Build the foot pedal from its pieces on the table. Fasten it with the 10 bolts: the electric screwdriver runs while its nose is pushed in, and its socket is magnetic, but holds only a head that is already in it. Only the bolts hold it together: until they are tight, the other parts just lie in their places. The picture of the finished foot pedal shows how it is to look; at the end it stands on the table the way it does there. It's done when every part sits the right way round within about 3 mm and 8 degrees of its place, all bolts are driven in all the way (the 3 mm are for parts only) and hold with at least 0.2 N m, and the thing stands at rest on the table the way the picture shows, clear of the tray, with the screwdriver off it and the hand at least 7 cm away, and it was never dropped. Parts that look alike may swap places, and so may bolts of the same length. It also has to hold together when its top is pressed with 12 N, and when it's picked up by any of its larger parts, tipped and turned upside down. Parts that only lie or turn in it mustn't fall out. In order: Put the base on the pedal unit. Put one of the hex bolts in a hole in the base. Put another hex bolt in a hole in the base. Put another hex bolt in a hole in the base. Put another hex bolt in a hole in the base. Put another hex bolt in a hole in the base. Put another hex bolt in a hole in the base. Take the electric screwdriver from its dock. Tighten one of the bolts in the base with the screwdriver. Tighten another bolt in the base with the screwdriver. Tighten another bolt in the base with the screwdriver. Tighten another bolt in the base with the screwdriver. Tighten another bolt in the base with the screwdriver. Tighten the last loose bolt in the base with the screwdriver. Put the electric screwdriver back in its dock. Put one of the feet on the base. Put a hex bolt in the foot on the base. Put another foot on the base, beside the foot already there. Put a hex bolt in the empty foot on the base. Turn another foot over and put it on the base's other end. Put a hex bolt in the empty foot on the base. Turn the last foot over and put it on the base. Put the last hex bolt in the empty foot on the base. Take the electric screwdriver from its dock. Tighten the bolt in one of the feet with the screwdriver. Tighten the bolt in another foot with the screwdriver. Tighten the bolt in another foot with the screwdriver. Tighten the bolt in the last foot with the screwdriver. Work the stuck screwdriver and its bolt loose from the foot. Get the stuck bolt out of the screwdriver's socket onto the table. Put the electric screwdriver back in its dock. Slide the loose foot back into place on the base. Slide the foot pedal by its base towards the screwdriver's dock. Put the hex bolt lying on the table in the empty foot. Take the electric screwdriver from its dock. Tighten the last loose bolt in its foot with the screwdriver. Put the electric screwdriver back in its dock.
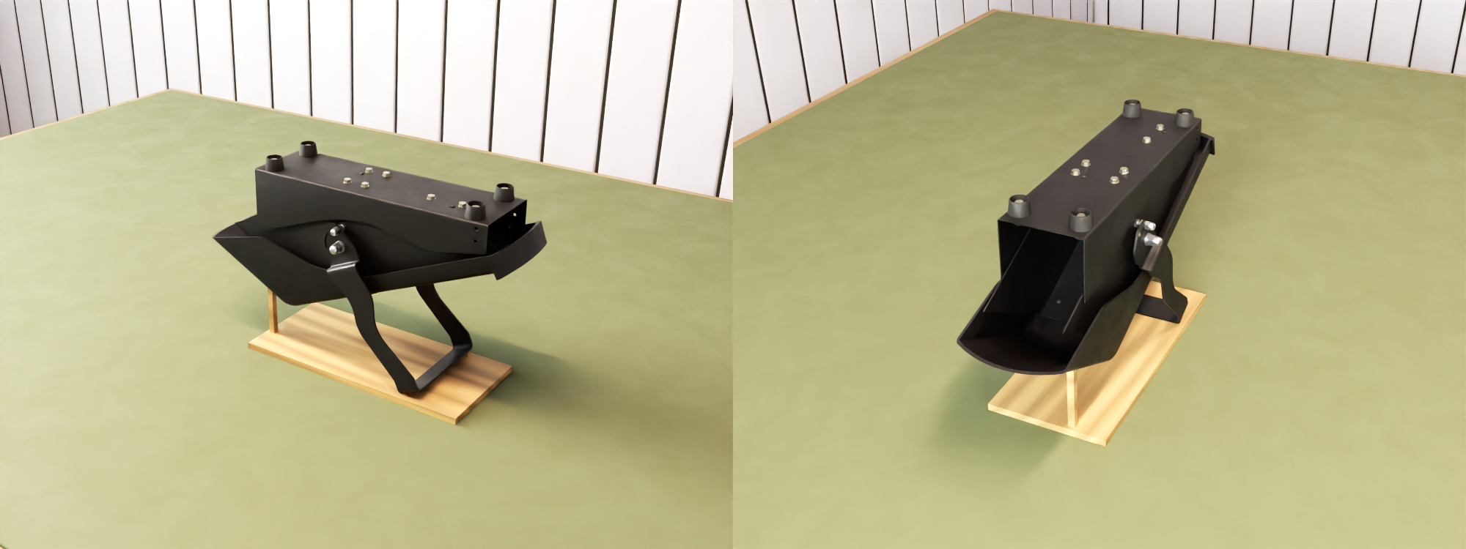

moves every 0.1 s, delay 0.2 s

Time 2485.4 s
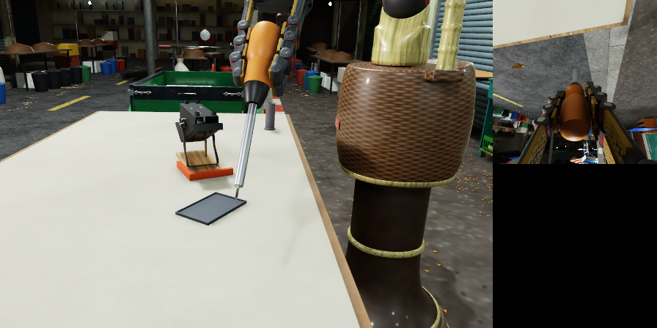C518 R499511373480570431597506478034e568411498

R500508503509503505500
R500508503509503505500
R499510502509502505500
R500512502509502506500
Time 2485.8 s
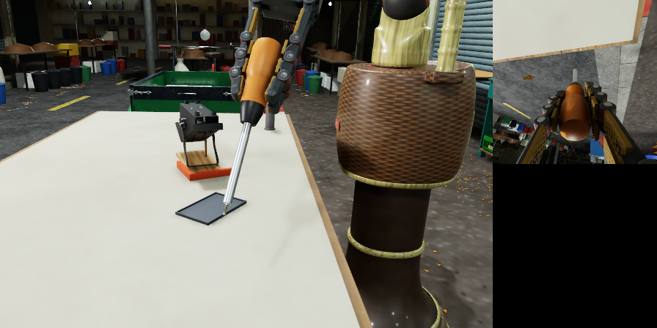C518 R499516375473577442596515475034e570411494

R500512502509502506500
R500511502509502506500
R501512502509502506500
R501513502509502507500
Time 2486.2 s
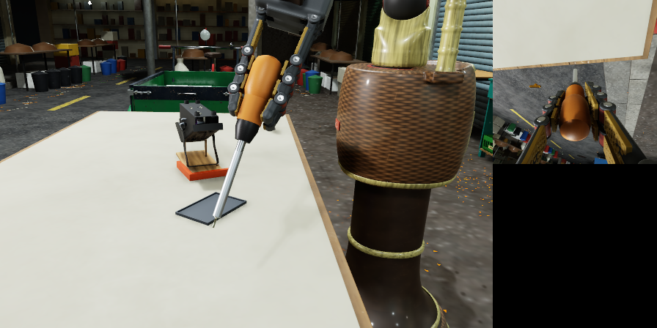C518 R498521375466582454594525475034e571415489

R501514502509501507500
R501515502509501507500
R501516502509501506500
R502516503509501507500
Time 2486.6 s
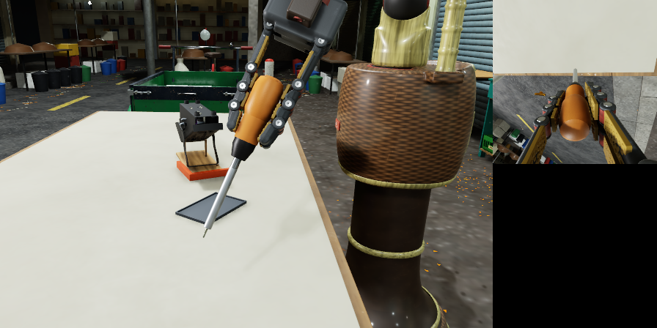C518 R498527375458584465590536477034e573421483

R503516503508500507500
R503520504509500508500
R503526505510500509500
R505531504510500510500
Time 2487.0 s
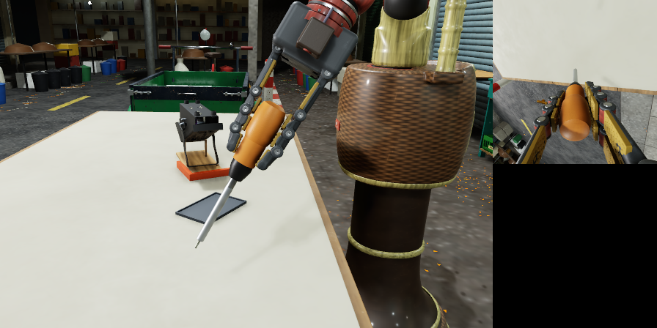C518 R498535376450583476586547482034e575428478

R506532504508500510500
R507529503505500508500
R507526502502500506500
R506524501500500506500
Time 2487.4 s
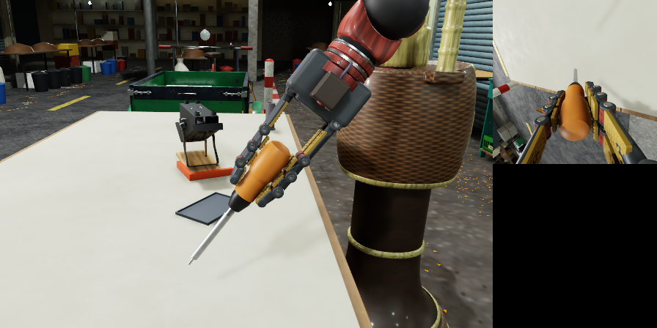C518 R499547377440579487580559488034e578440472

R507525501500501506500
R507525501500501505500
R506522500500501505500
R505518500500500504500
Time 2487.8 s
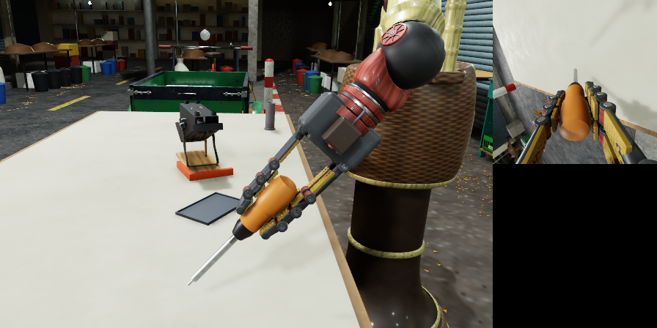C518 R501558377434574489575565488034e580450468

R505514500500500503500
R504508501500500502500
hold
hold
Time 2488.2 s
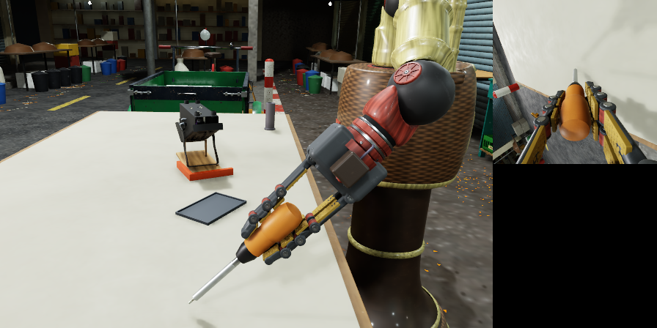C518 R503566376430571489571569488034e582459466

R501497502
hold
hold
hold
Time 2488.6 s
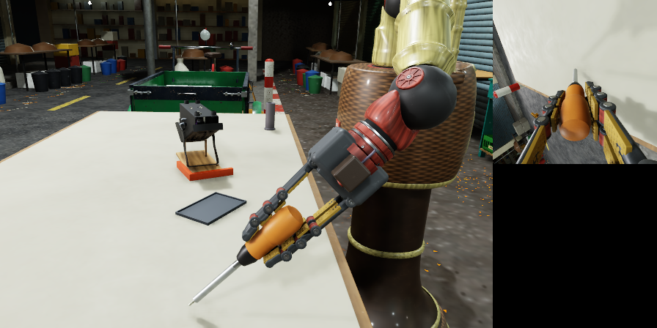C518 R503567376430570489571569488034e582460466

hold
hold
hold
hold
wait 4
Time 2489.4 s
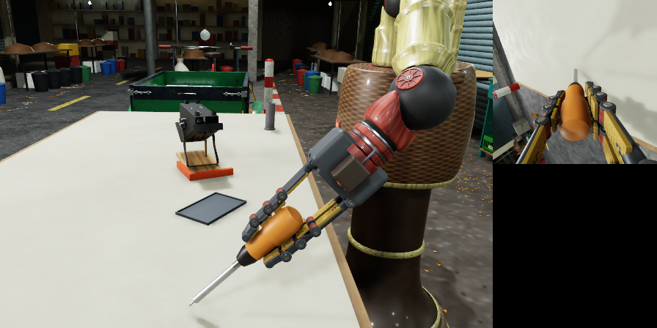C518 R503567376430570489571569488034e582460466

hold
hold
hold
hold
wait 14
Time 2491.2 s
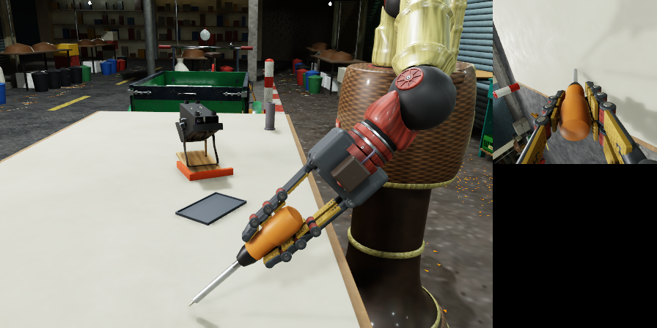C518 R503567376430570489571569488034e582460466

hold
hold
hold
hold
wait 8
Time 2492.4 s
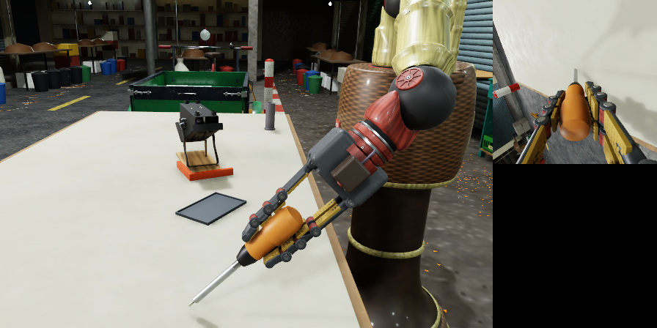C518 R503567376430570489571569488034e582460466

hold
hold
hold
hold
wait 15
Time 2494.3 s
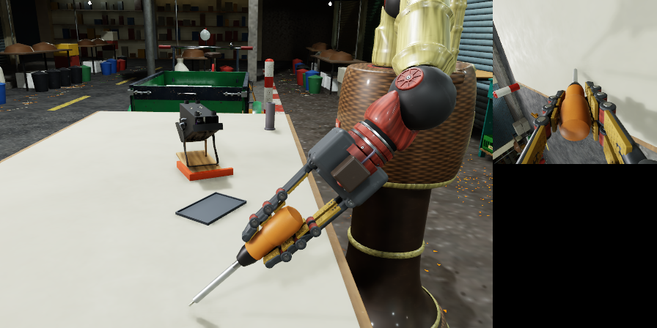C518 R503567376430570489571569488034e582460466

hold
hold
hold
hold
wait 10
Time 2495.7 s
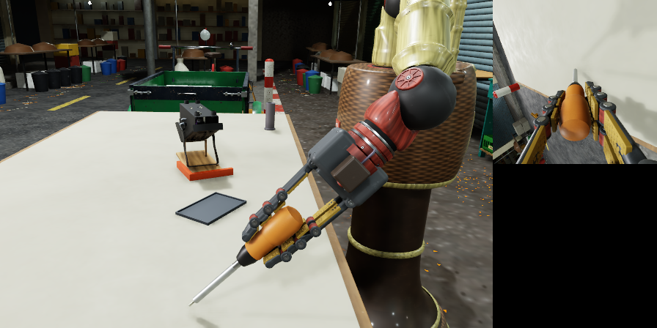C518 R503567376430570489571569488034e582460466

hold
R502498502
R502500502
R502501502
R501501501
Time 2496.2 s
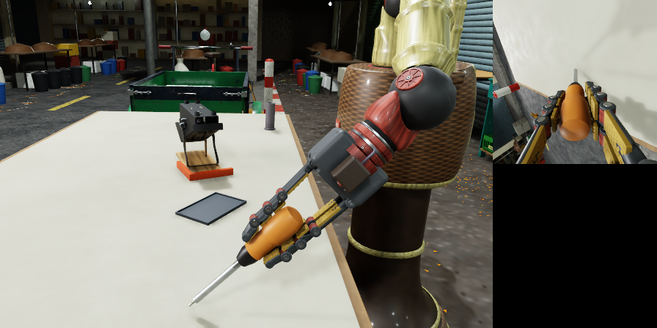C518 R503567376430570489571569488034e582460466

R501500501
hold
R501499502
hold
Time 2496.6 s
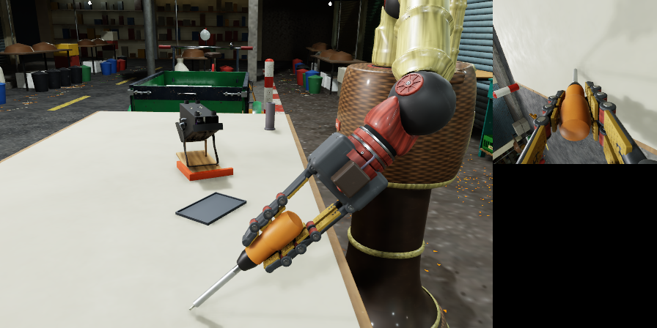C518 R503569376430570489571569488034e582462465

R501499502
hold
R502499502
hold
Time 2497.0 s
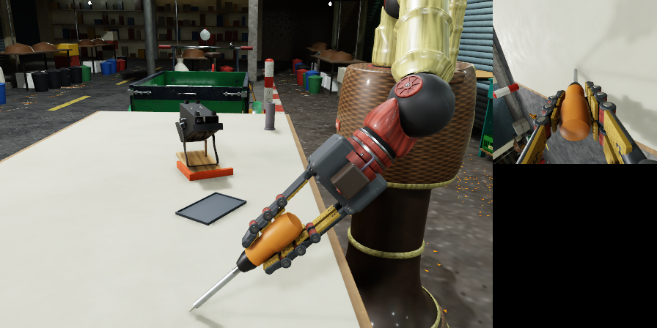C518 R503569376430570489571569488034e582462465

R501499502
hold
R501497502
hold
